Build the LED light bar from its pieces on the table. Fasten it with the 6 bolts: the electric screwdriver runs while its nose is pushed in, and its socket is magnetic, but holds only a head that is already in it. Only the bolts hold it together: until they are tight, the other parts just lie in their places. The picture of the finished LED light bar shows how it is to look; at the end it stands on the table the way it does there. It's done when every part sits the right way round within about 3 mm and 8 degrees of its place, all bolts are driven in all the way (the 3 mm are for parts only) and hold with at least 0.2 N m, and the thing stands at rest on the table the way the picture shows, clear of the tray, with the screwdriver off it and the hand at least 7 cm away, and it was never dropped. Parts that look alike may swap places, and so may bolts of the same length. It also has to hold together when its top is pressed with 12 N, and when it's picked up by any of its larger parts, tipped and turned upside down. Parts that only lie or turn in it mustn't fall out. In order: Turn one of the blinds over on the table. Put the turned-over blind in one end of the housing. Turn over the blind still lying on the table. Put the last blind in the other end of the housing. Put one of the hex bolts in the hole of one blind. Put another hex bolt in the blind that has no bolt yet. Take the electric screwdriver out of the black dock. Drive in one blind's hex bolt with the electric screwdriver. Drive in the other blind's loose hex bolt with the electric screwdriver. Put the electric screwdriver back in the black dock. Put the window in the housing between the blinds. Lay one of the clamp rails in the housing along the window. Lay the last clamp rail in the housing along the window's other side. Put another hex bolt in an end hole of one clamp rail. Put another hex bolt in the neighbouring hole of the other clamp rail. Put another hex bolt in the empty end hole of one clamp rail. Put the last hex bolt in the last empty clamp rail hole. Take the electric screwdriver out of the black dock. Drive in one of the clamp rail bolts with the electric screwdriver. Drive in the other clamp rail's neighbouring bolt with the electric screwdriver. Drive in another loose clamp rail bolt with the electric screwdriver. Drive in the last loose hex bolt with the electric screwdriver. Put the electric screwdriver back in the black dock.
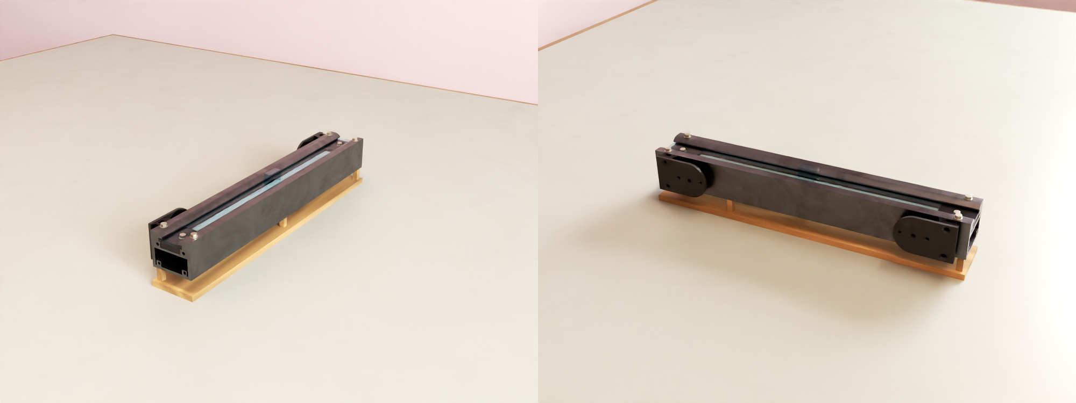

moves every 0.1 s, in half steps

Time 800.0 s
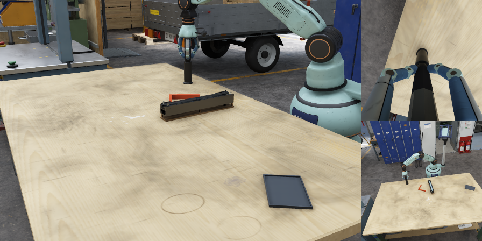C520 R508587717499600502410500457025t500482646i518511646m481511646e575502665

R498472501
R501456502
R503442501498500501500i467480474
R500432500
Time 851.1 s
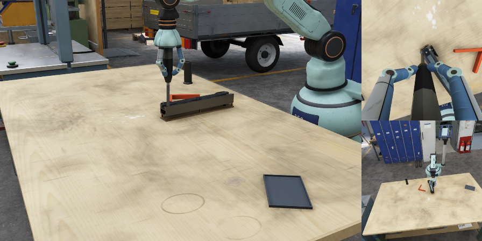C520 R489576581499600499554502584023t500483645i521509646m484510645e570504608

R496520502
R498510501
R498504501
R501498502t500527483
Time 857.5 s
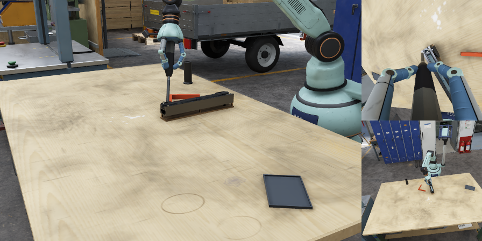C520 R489573594496593463553534578023t500483645i521509646m484510645e576494622

R500494500504488505500
R497490499508474508500
R496488500510458513500
R496486502514446518500
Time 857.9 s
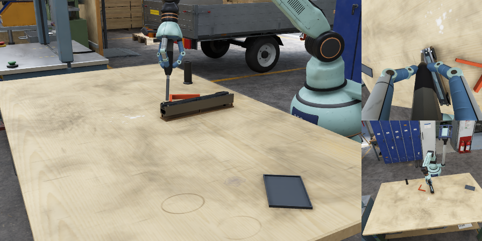C520 R489572594497595468530532590023t500483645i521509646m484510645e575495621

R494482501514442518500
R491482499513444516500m533483475
R490484502514442513500
R490486502514440513500
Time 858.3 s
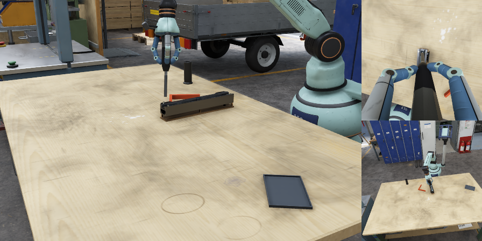C520 R487568594498597476490524597023t500483645i521509646m484510645e574497619

R489490500514440512500
R488492498513442510500
R488498498515442509500
R491500499515440509500
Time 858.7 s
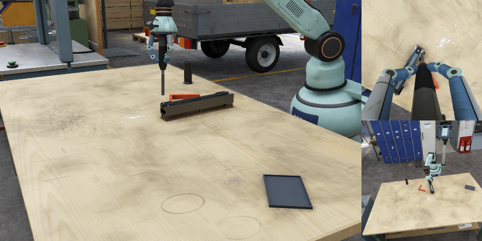C520 R484567594498599487442509581023t500483645i521509646m484510645e571500617

R495504498514440507500
R495506498513440505500
R495506498514440503500
R497506497513446501500
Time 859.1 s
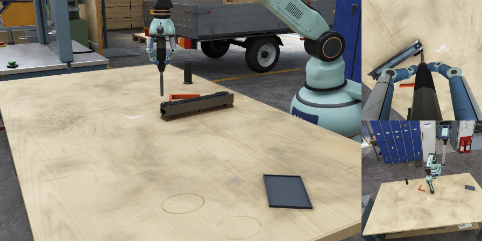C520 R483569594499600497412500548023t500483645i521509646m484510645e569503614

R499506498509456501500
R500504500506470499500
Ri463481472
hold
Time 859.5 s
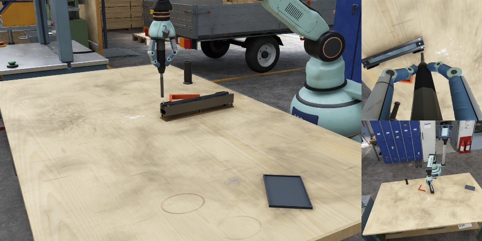C520 R483570594499600501405499531023t500483645i521509646m484510645e568505613

R502498499500500500500
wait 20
Rt500526485
hold
hold
hold
hold
hold
Rm532482475
R501498497
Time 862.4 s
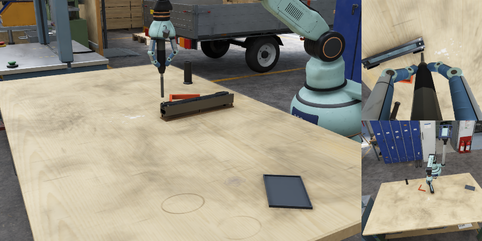C520 R483570594499600501405499531023t500483645i521509646m484510645e568505613

R504500494498500501500
R504500489
R504500485
R504502483498500501500
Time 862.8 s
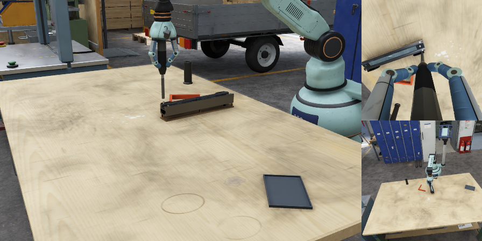C520 R484571591499600500405499531023t500483645i521509646m484510645e569505612

R503504486
R503502492
R501502497
R499502498
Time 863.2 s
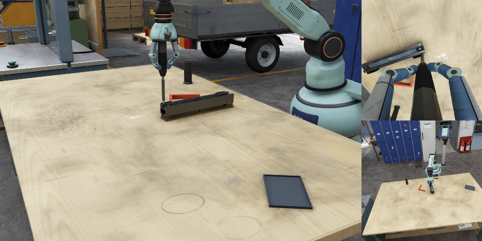C520 R484572590499600499405499531023t500483645i521509646m484510645e569504611

R499504498m533483475
R500504500
R499502503
R499504503
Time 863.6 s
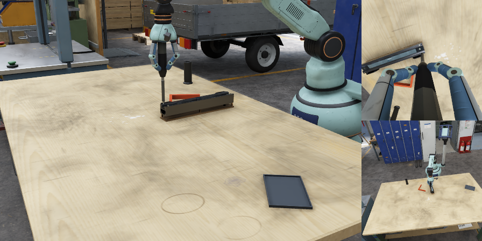C520 R484573590499600499405499531023t500483645i521509646m484510645e569505611

R500506500
R502508499
R502508499
R503508501
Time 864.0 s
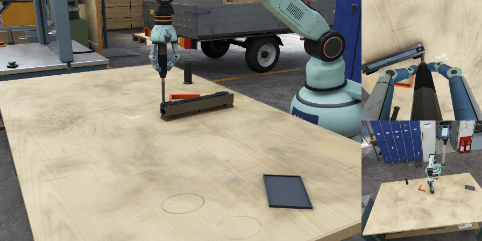C520 R484573590498600499405499531023t500483645i521509646m484510645e569505611

R500508500
R500508500
R500510500
R501512502
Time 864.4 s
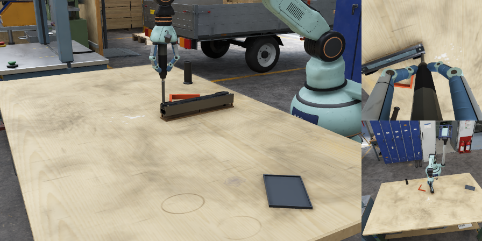C520 R484574590498600499405499531023t500483645i521509646m484510645e569504611

R501512502
hold
R498510501
hold
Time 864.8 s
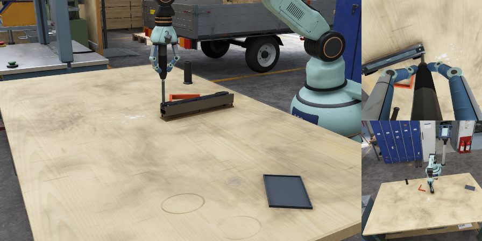C520 R484574590498600499405499531023t500483645i521509646m484510645e569504611

hold
hold
hold
hold
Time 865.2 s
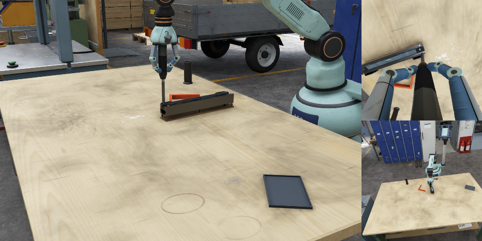C520 R484575590498600499405499531023t500483645i521509646m484510645e569504611

R500510500
hold
R501510502
hold
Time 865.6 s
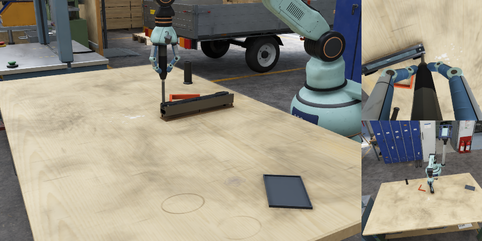C520 R485575590498600499405499531023t500483645i521509646m484511645e569504611

R500510500i462482472
Rt501526485
Rt501526485
Rt501526485
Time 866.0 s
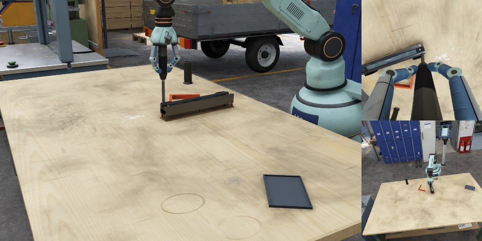C520 R485575590498600499405499531023t500483645i521509646m484511645e569504611

Rt501526485
Rt501526485
R498516501t501525485
R500526500t501525485
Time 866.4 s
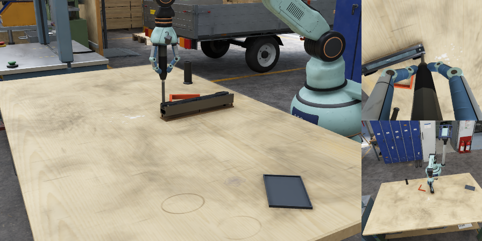C520 R485575590498600499405498531023t500483645i521509646m484510645e569504611

R500530500t501526485m532482476
R498536501t500527483i463482473m531481475
R498538501
R498542501m531481476
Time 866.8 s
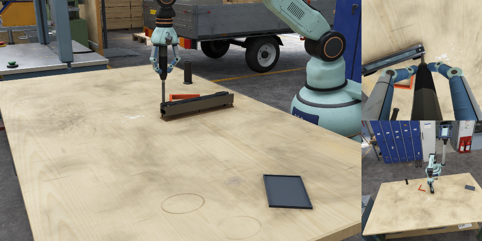C520 R485575590497600499405498531023t500483645i521509646m484510644e569504611

R496544500
R496544500501500497500
Ri463482474
R496546500
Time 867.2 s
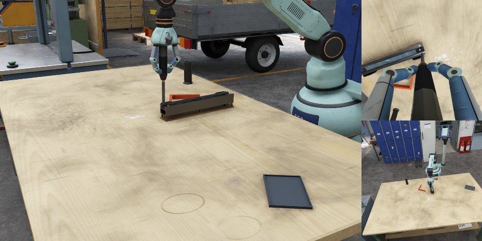C520 R485576590497600498405498531023t500483645i521509646m484510644e569504611

hold
R497544499
hold
R496546500
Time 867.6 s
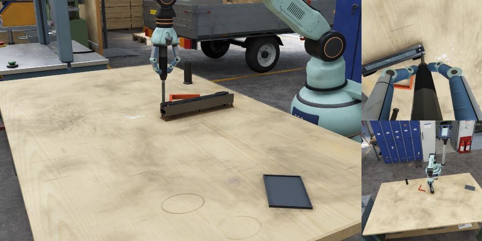C520 R485576590497600498405498531023t500483645i521509646m484510644e569504611

hold
hold
hold
R496546500
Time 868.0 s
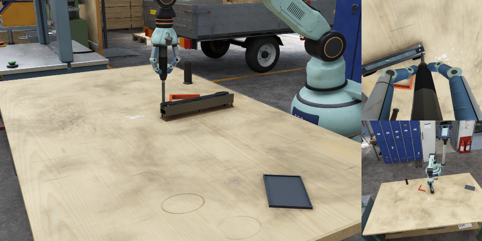C520 R485576590497600498405498531023t500483645i521509646m484510644e569504611

hold
hold
hold
hold
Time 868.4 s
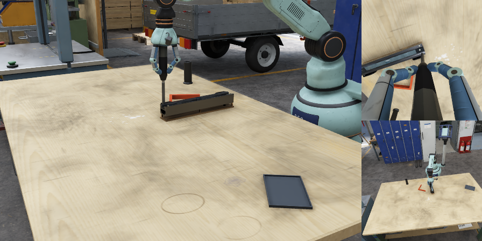C520 R485576590497600498405498531023t500483645i521509646m484510644e569504611

hold
hold
hold
hold
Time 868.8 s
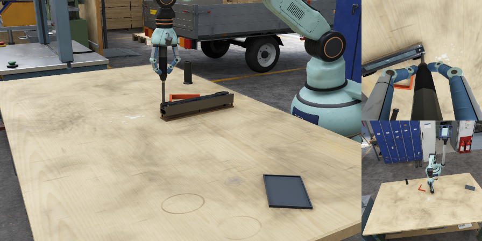C520 R485576590497600498405498531023t500483645i521509646m484510644e569504611

hold
hold
R497544499
hold
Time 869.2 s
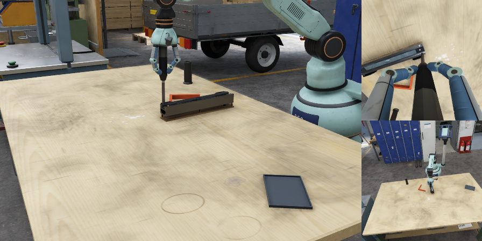C520 R485576590497600499405498531023t500483645i522508646m485510644e569504611

hold
R496538500
R495524498
R495514498
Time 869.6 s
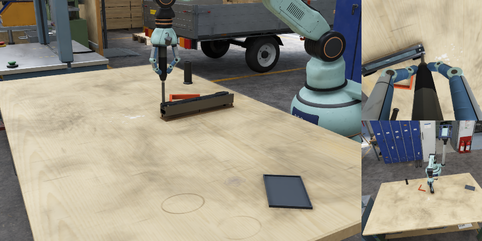C520 R484576590498600499405498531023t500483645i522508646m485510644e569505611

R497506499
R498500501
R498496501
R498498501
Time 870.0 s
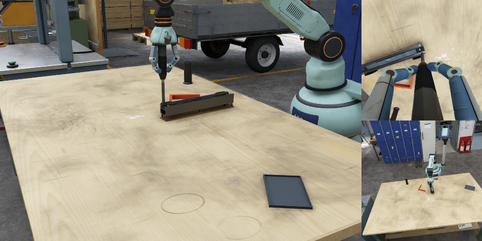C520 R484575590499600499405499531023t500483645i522509646m485510645e569505611

R498500501i462482473
R501500508494500502500
R507498521482500503500
R511500535470500506500
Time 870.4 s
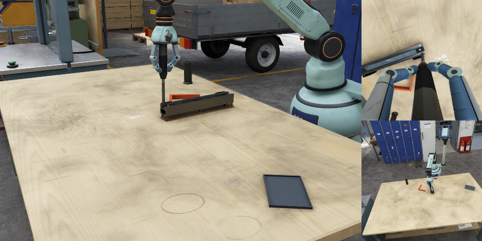C520 R485575592498600493405500531023t500483645i522509646m485510645e570502614

R511502541465500509500t500526484
R510506544464500507500
R508508544464500507500
R507506536470500506500
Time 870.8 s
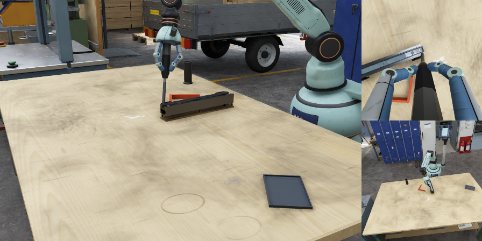C520 R487577601491593465405503531023t500483645i521509646m484510645e575495623

R503498523482500503500i463481473
R501490508
R500484496504500498500
R499482492508500499500
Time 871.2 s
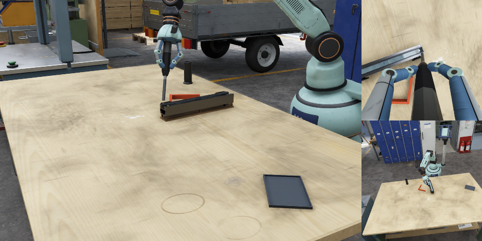C520 R487575602491592461405503531023t500483645i521509646m484510645e576494626

Rm532483476
hold
hold
hold
Ri463480473
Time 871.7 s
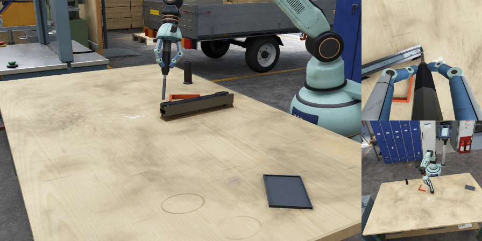C520 R487574602491592463405503531023t500483645i521509646m484510645e576494625

hold
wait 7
Rm532483475
hold
hold
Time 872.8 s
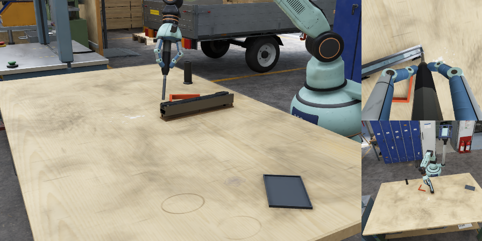C520 R487574602491592463405503531023t500483645i522509646m484510645e576494625

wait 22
Ri463480472
hold
hold
hold
hold
hold
hold
hold
hold
hold
hold
Rm532483475
hold
hold
hold
hold
R501496502
R503494512501504497500
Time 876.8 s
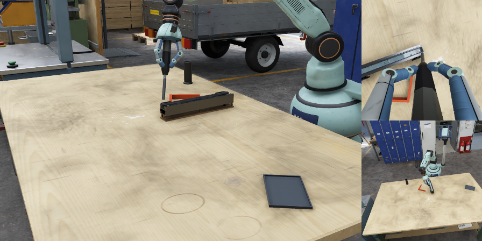C520 R487574602491593463405503531023t500483645i522509646m485510645e576494625

R507492525502510495500
R511488541503518492500
R515486550505522491500
R519484564507524491500
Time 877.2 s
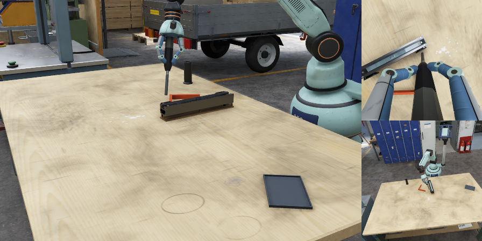C520 R489572612492594467410507544023t500483645i522509646m485510645e578492627

R519484575506526489500
R520480587506526489500
R523478593507524491500
R523476594507524491500
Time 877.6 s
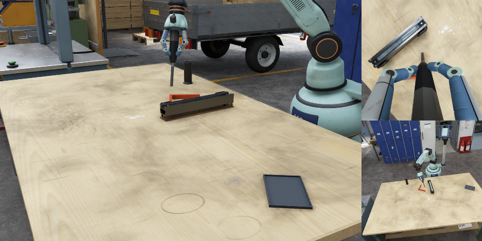C520 R493568629493596472420511559023t500483645i522509646m485510645e581489632

R523476593507526491500
R522474595508526492500
R524474596508526492500
R528476595508526492500
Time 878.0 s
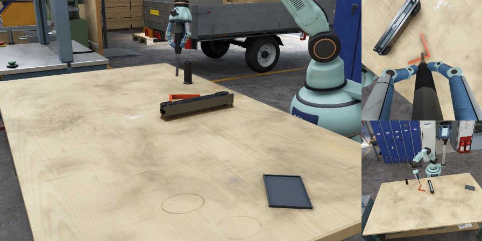C520 R499563652494597478436513576023t500483645i522508646m485510645e584487638

R529478592508524492500
R527478593508524492500
R526480596508526492500
R523480594508526494500
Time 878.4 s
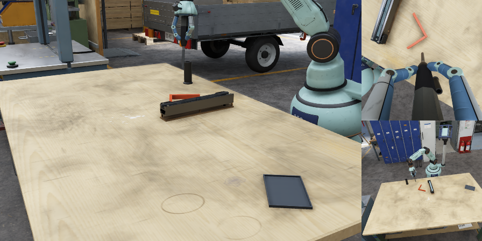C520 R505558673495599484452512587023t500483645i522508646m485510645e585487645

R523480594508526494500
R525484598507526495500
R526490600507526495500
R526492600508526494500
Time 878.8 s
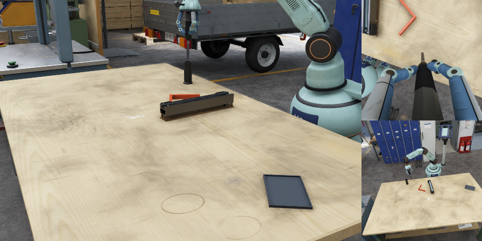C520 R510555695497599489471509595023t500483645i522508646m485510645e585489653

R523492599509526496500i462481472
R520494587509526496500
R516498573509526496500
R513502560507526497500
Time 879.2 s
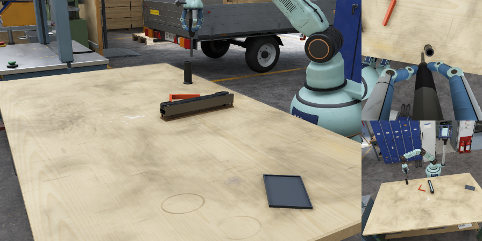C520 R514555713498600496490504599023t500483645i522508646m485510645e584493661

R512506547507526497500
R510506533508520499500
R505504522506514499500t500525485
R502500510
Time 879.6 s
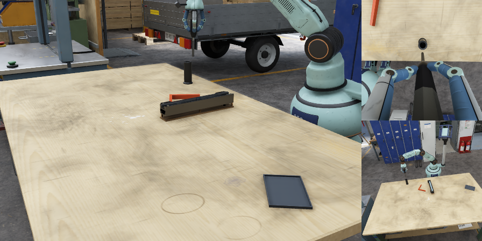C520 R516556720499600500504500600023t500483645i522508646m485510645e583495665

hold
hold
hold
R500498500
hold
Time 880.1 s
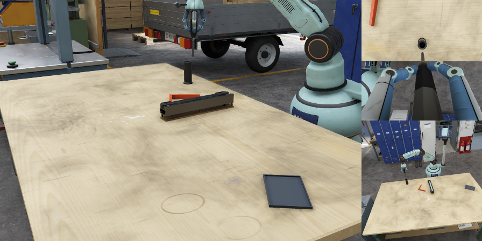C520 R516556720499600500504500600023t500483645i522508646m485510645e583495665

R500498500500502500500
hold
hold
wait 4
R497500497
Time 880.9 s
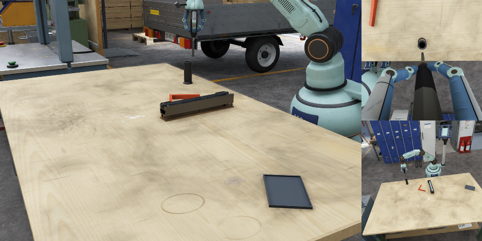C520 R516556720499600500505500600023t500483645i522508646m485510645e583495665

R489502494
R482506488
R478510484
R480514485503500501500
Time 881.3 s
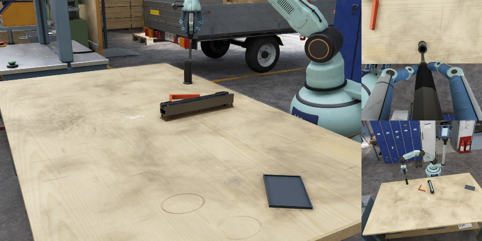C520 R512558718499600500505500600023t500483645i522508646m485510645e581496664

R484516489
R491510495
Ri462482472
hold
hold
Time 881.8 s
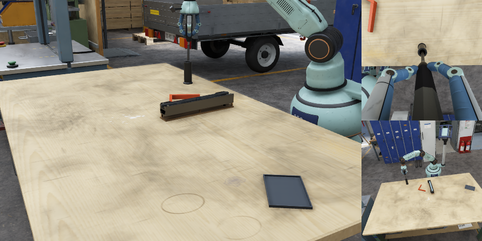C520 R510560717499600501505499600023t500483645i522509646m485510645e580497664

hold
R500502500
R498516501
R498530501
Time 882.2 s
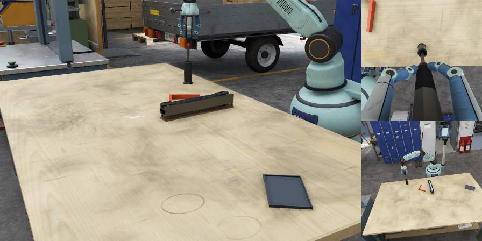C520 R510563717499600501505499600023t500483645i522509646m485510645e580497664

R498542501
R500550500
R502556499
R501556497
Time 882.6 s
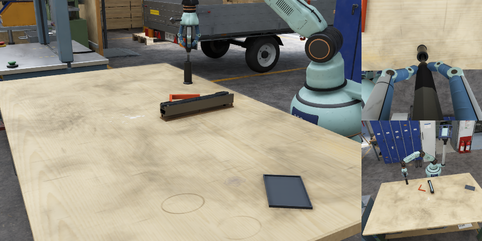C520 R510575717499600501505499600023t500483645i522509646m485510645e579498664

R501552497m532484475
R500548500
R500538500
R498524501
